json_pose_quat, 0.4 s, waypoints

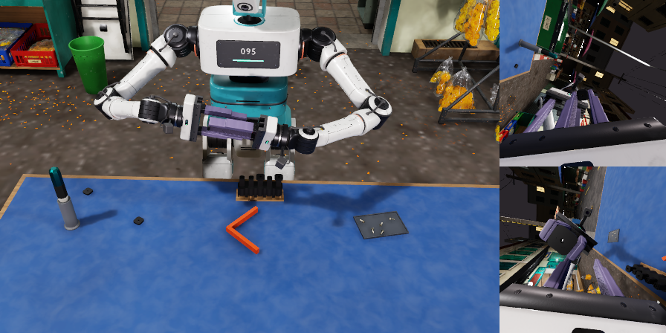R 431 -9 323, 0 99 -17, 0 -17 -99, 56. L 491 -80 367, 1 -99 17, 50 15 85, 27. Base. Camera 1529 54 1082, -77 -2 -64, -4 100 1
{"right": {"position": [0.431, -0.009, 0.323], "rotation": [0.644, -0.765, 0.002, 0.000], "gripper": 0.056}, "left": {"position": [0.491, -0.080, 0.367], "rotation": [0.738, 0.623, 0.170, -0.196], "gripper": 0.027}, "base": [0.000, 0.000, 0.000]}

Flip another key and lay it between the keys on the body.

{"right": {"gripper": 0.060}, "left": {"position": [0.490, -0.063, 0.351], "rotation": [0.758, 0.636, -0.092, 0.116], "gripper": 0.000}}
